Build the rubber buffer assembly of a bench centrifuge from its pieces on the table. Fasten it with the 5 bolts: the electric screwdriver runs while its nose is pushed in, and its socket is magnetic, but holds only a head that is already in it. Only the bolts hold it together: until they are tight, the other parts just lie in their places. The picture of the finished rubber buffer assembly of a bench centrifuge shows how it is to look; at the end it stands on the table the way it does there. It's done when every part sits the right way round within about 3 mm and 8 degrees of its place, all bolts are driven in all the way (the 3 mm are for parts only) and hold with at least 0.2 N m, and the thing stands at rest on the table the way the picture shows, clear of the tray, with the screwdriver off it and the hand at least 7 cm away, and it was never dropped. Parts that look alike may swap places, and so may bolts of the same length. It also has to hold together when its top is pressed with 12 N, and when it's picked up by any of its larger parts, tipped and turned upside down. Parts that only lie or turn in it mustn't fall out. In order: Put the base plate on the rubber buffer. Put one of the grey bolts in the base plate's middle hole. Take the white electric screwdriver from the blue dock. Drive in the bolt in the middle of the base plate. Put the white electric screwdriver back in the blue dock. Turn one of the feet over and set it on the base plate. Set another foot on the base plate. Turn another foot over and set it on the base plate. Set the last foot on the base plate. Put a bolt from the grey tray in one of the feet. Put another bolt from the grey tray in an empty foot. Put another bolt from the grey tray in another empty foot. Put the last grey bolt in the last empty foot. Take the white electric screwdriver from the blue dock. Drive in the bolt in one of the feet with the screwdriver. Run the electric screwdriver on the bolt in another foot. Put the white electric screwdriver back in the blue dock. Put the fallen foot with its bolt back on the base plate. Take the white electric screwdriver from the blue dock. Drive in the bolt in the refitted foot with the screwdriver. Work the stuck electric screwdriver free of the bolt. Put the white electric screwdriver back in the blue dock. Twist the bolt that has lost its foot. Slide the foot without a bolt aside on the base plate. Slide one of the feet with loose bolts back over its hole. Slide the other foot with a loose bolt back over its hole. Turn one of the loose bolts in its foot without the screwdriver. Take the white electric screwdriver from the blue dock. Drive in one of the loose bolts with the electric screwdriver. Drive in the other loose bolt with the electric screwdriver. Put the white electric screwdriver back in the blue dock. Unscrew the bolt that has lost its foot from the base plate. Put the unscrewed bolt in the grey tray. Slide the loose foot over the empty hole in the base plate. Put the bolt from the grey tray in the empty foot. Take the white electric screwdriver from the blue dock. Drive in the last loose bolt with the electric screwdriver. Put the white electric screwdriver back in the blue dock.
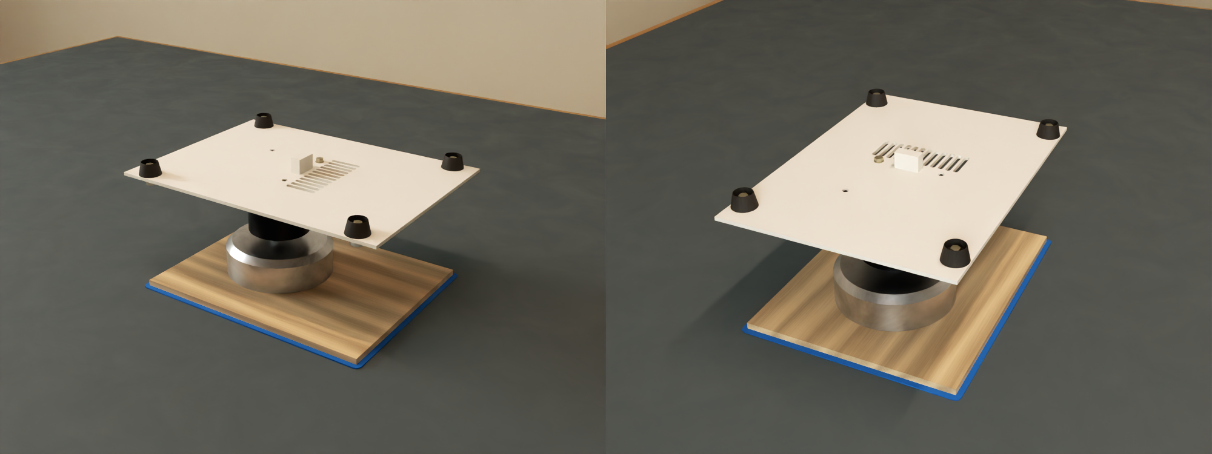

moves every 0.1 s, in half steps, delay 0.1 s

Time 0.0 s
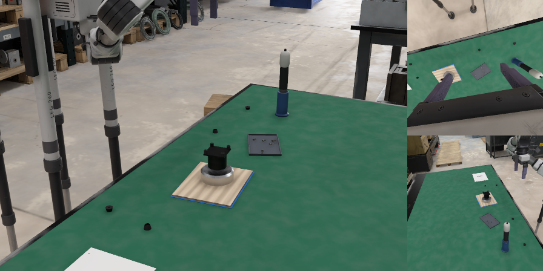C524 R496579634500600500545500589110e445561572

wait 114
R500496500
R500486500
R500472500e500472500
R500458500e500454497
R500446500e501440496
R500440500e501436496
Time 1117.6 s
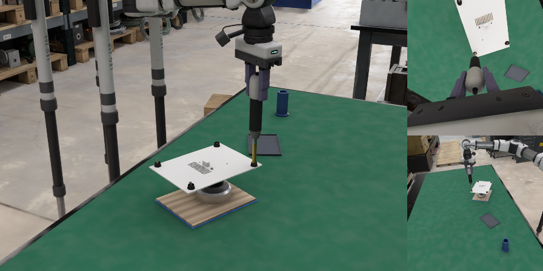C524 R527602530501600500445500584034e456554585

R500500500
hold
R501498498
hold
R500496500
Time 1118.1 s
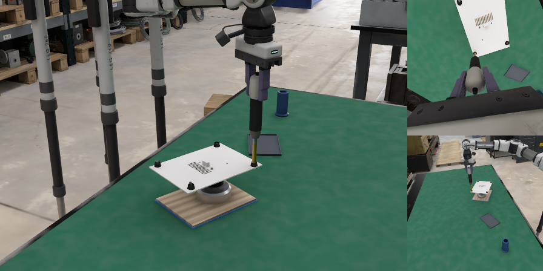C524 R527602530501600500446500584034e456554585

hold
R500494500
hold
R500492500
hold
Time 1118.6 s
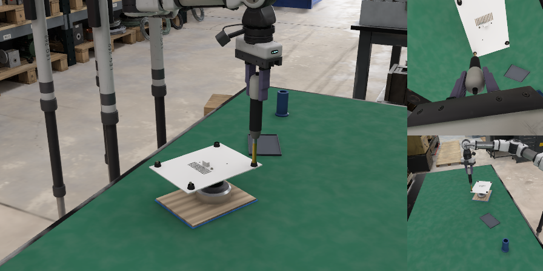C524 R527602530501600500445500584034e456554585

R500490500
hold
hold
hold
hold
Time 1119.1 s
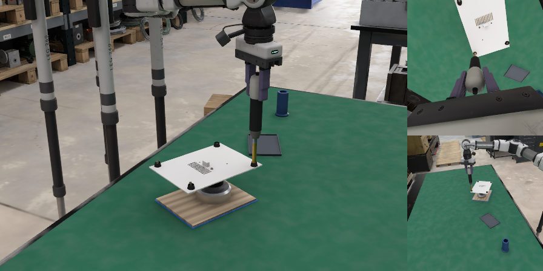C524 R527602530501600500445500584034e456554585

hold
hold
hold
hold
hold
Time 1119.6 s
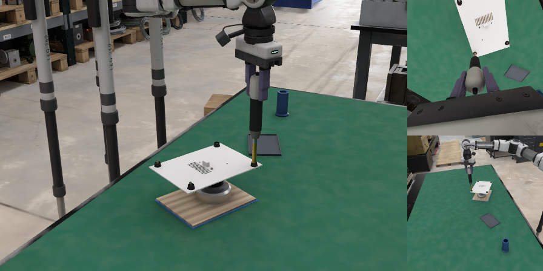C524 R527602530501600500445500584034e456554585

hold
hold
hold
hold
hold
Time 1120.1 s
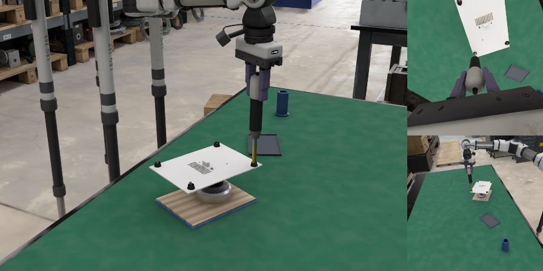C524 R527602530500600500445500584034e456554585

hold
hold
hold
hold
hold
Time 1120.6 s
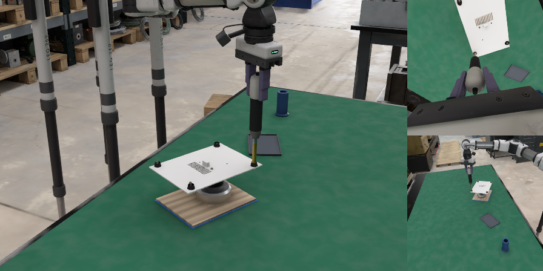C524 R527602530500600500445500584034e456554585

hold
hold
hold
hold
hold
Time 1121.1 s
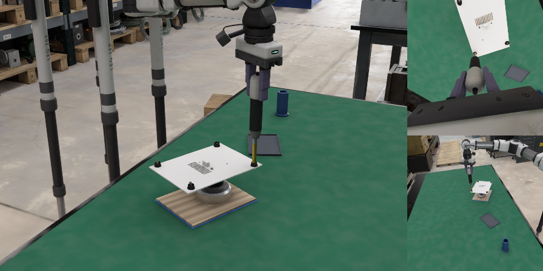C524 R527602530500600500445500584034e456554585

hold
hold
hold
hold
hold
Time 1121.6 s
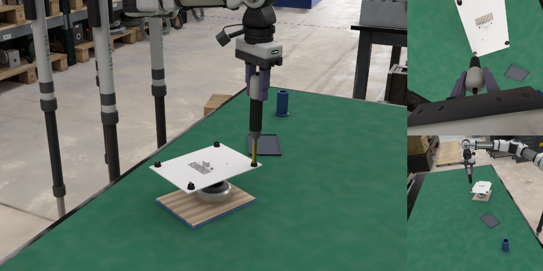C524 R527602530500600500445500584034e456554585

hold
hold
hold
hold
hold
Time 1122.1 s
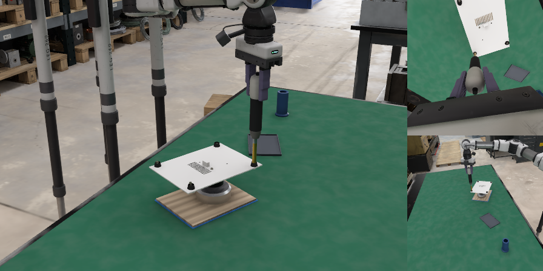C524 R527602530500600500445500584034e456554585

hold
hold
hold
hold
hold
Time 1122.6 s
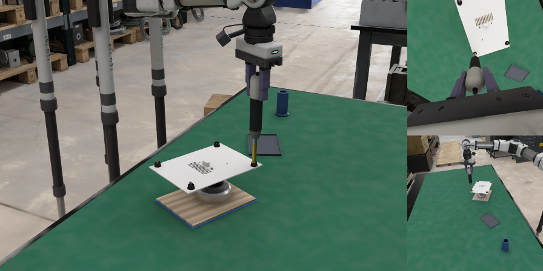C524 R527602530501600500445500584034e456554585

hold
hold
hold
hold
hold
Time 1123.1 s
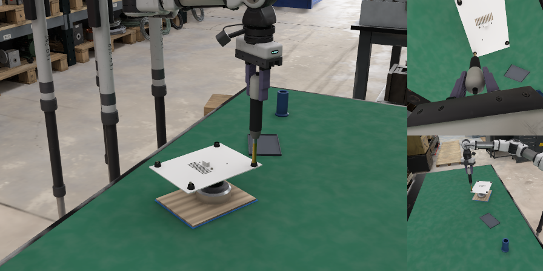C524 R527602530500600500445500584034e456554585

hold
hold
hold
hold
hold
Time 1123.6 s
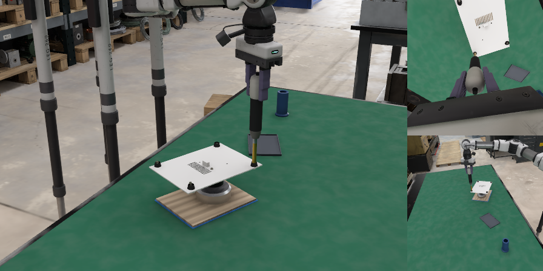C524 R527602530500600500445500584034e456554585

R500492500
R500496500
R500500500
R500506500
R500510500
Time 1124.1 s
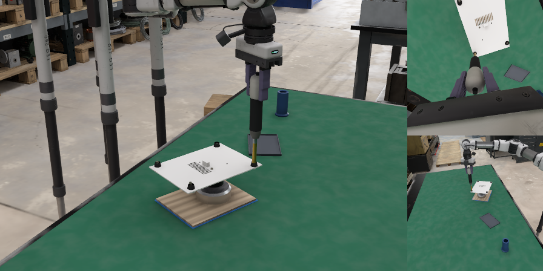C524 R527602530500600500445500584034e456554585

R500514500
R501514498
R501512498
hold
hold
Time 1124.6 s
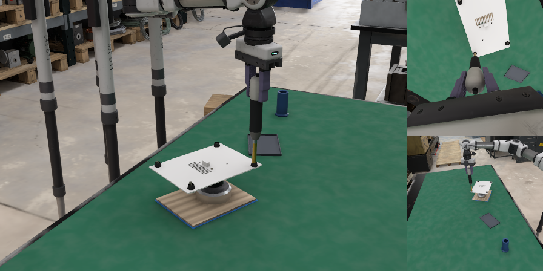C524 R527602530500600500445500584034e457555585

hold
hold
hold
hold
hold
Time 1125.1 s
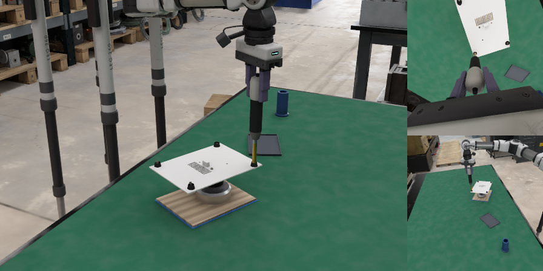C524 R527602530500600500445500584034e457555585

hold
hold
hold
hold
hold
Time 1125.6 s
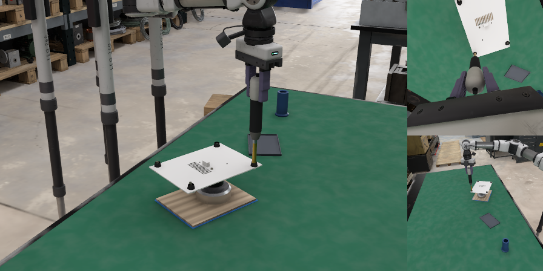C524 R527602530500600500445500584034e457555585

hold
hold
hold
hold
hold
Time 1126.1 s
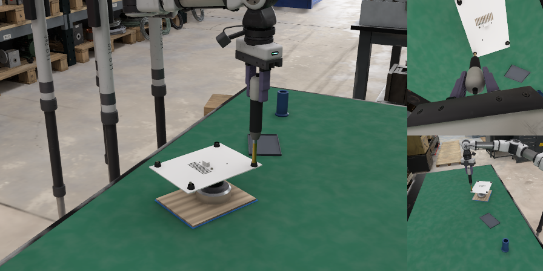C524 R527602530500600500445500584034e457555585

hold
hold
hold
hold
hold
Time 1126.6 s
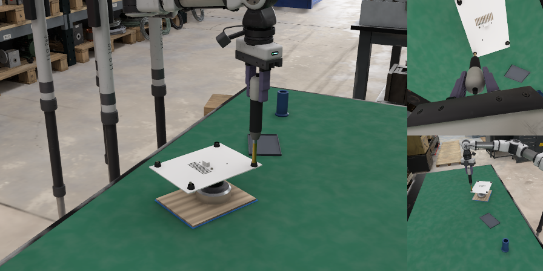C524 R527602530500600500445500584034e457555585

hold
hold
hold
hold
hold
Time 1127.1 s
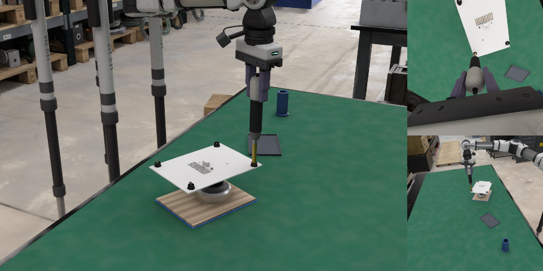C524 R527602530500600500445500584034e457555585

R502512501
R500512503498500499500
R500510503497500498500
R498510503
hold
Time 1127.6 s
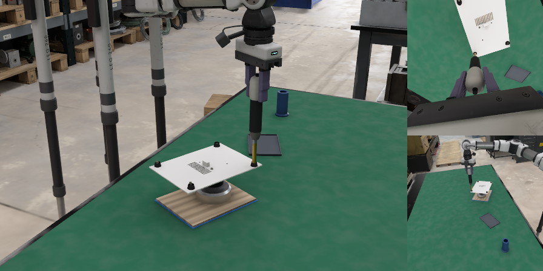C524 R527602530501600499446501584034e455555585

hold
hold
hold
hold
hold
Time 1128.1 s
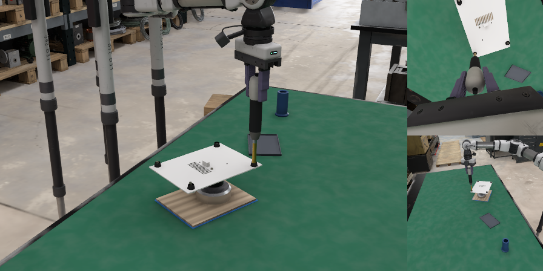C524 R527602530501600499446501584034e455555585

hold
hold
hold
hold
hold
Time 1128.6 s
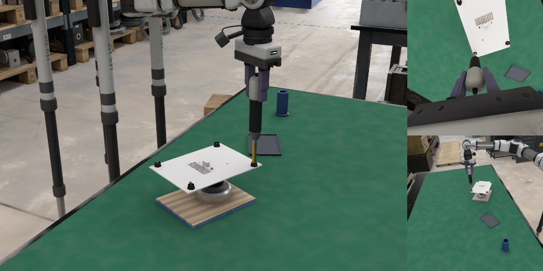C524 R527602530501600499446501584034e455555585

hold
hold
hold
hold
hold
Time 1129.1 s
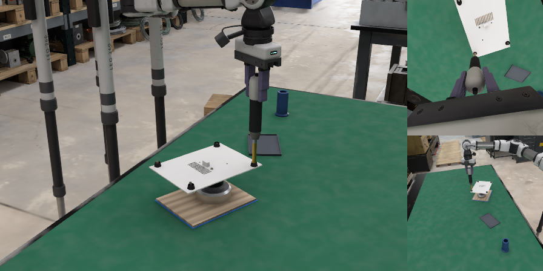C524 R526602530501600499446501584034e455555585

hold
hold
hold
hold
hold
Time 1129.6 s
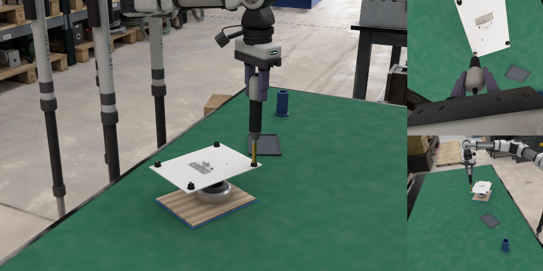C524 R526602530501600499446501584034e455555585

hold
hold
hold
hold
hold
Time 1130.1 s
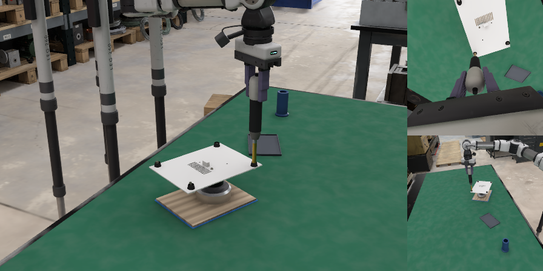C524 R527602530501600499446501584034e455555585

hold
hold
hold
hold
hold
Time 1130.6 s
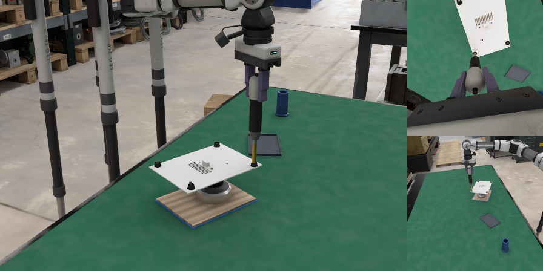C524 R526602530501600499446501584034e455555585

hold
hold
R500510500
hold
hold
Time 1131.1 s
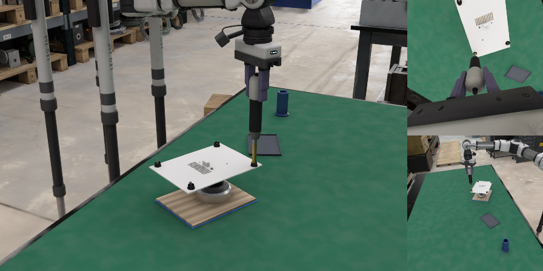C524 R527602530501600499446502584034e455555585

hold
hold
hold
hold
hold
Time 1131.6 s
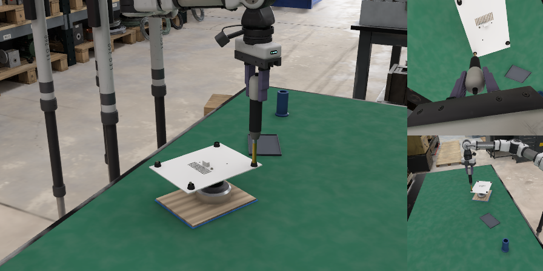C524 R527602531501600499446502584034e455555585

hold
hold
hold
hold
hold
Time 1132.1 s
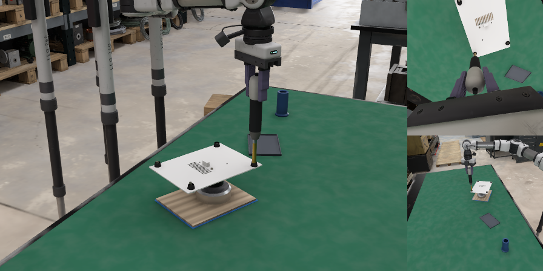C524 R527602531501600499446502584034e455555585

hold
hold
hold
hold
hold
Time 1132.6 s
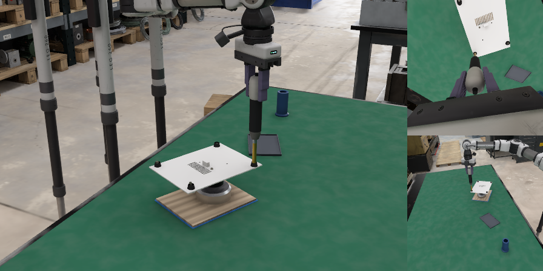C524 R526602530501600499446502584034e455555585

hold
hold
hold
hold
hold
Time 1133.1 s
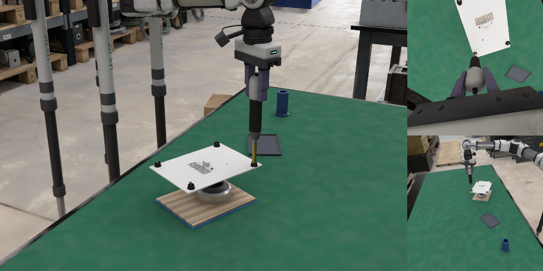C524 R527602530501600499446502584034e455555585

hold
hold
hold
hold
hold
